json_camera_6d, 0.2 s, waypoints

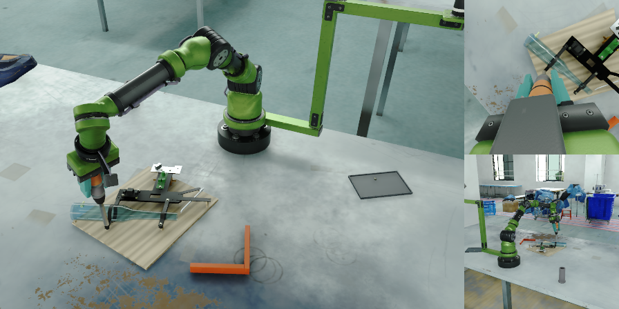R -308 70 964, -21 63 75, 70 -43 56, 35. Camera 787, 0 -80 -60
{"arm": {"position": [-0.308, 0.070, 0.964], "rotation": [-0.676, -0.648, 0.350, 0.705, -0.432, 0.563], "gripper": 0.035}}

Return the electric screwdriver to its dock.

{"arm": {"position": [-0.308, 0.066, 0.962], "rotation": [-0.676, -0.648, 0.350, 0.705, -0.432, 0.563], "gripper": 0.000}}
